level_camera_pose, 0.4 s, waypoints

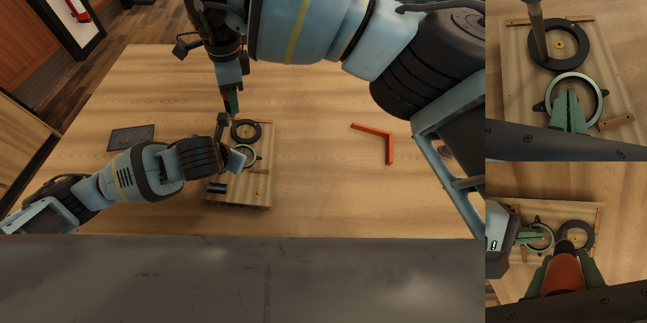R -23 293 351, 9 99 4, -16 -3 99, 37. L -14 427 284, 32 76 56, 87 0 -50, 2. Base. Camera 476, 0 86 51, 100 0 0
R494573338509599504484497599037 L496607321532576556587500450002 B500500500

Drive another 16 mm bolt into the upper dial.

R494573338508600504484498599027 L496609322532577555587500450000
